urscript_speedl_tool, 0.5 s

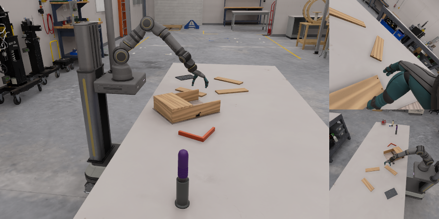R 226 539 1651, -3 99 10, 98 5 -20, 76, tips 13 -5 104, 18 83 105, 4 84 105. Base. Camera 607, 0 40 92, 100 1 0

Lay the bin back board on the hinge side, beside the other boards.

speedl(in_tool([0.006, -0.017, 0.002, -0.07, -0.05, 0.68]), a=5)
rq_move(15)
set_thumb([0.000, 0.000, 0.000])
set_index([0.000, 0.000, 0.000])
set_middle([0.000, 0.000, 0.000])
set_base([0.000, 0.000, 0.000])
